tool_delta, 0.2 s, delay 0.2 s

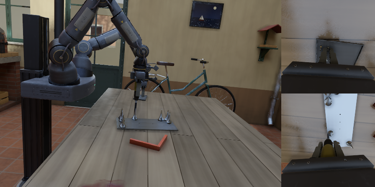R 6 260 1099, -1 100 0, 15 1 -99, 35. L 55 400 1633, -1 100 0, -9 0 -100, 8. Base. Camera 415, 2 23 97, 100 -9 0

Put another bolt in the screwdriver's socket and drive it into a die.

R500500513500500500466 L500500502500500500492
